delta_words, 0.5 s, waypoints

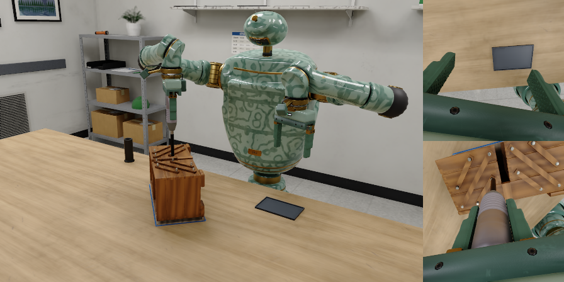R -124 295 1150, 0 100 0, -23 0 97, 35. L 243 354 1005, 0 100 1, -63 0 78, 100. Base. Camera 626, 1 32 95, 100 -2 0

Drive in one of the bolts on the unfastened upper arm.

R right 1 down 5 near 2 tipaway 0 close 10 L away 1 tipaway 0 B500500500
